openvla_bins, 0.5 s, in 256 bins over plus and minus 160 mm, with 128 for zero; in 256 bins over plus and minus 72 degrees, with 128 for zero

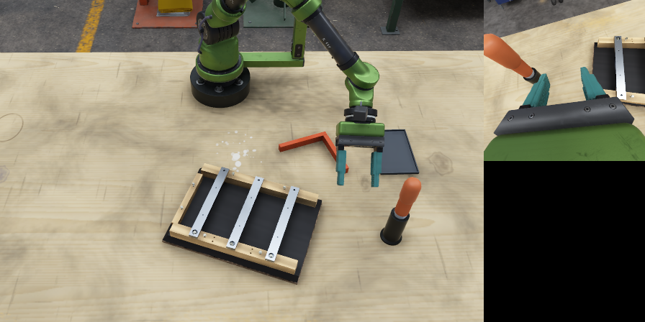R 246 42 1073, -5 100 -5, -100 -5 4, 61. Camera 983, 0 -64 -77

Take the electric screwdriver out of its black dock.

179 119 128 125 111 108 158
